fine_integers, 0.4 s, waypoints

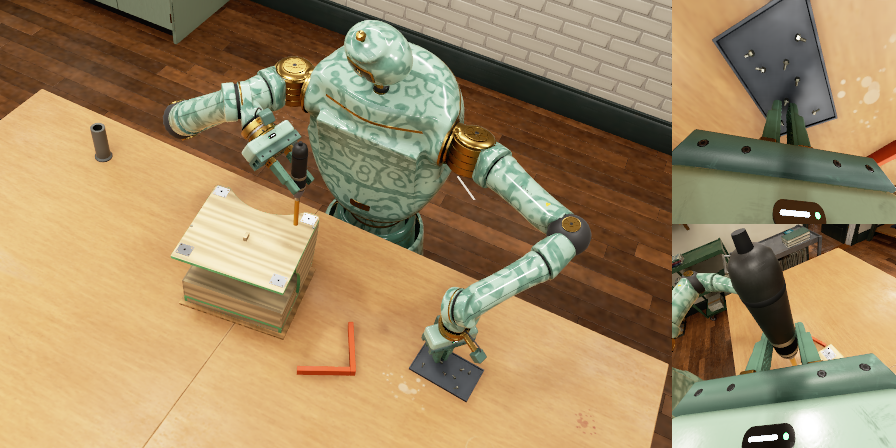R 524 -6 401, 24 86 -45, 96 -27 0, 31. L 504 372 18, -3 -3 -100, 74 -68 0, 10. Camera 1436 442 1442, -61 -24 -75, -45 89 8
52374,-636,40149,-17879,-13596,-10970,3139,50421,37166,1815,28580,12579,-575,951

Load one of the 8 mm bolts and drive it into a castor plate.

52347,-661,40222,-17870,-13591,-10981,2189,50419,37167,1280,28520,12673,-523,975
